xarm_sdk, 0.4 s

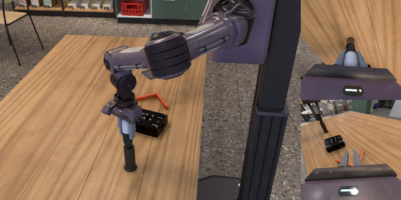R 343 -221 142, 56 72 -42, 79 -61 0, 14. L 397 276 162, 0 0 -100, 86 -51 0, 35. Base. Camera 143 1197 896, 15 -83 -53, -99 -17 -3
right.set_servo_cartesian([343.1, -220.5, 142.5, 179.9, -65.4, 52.3])
right.set_gripper_position(110)
left.set_servo_cartesian([397.3, 276.0, 161.9, 180.0, 0.2, 59.7])
left.set_gripper_position(268)
base.move(0.0, 0.0, 0.0)

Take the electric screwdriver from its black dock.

right.set_servo_cartesian([342.1, -220.7, 142.8, 179.9, -65.4, 52.3])
left.set_servo_cartesian([396.0, 275.8, 224.2, 179.9, 0.1, 59.7])
left.set_gripper_position(0)
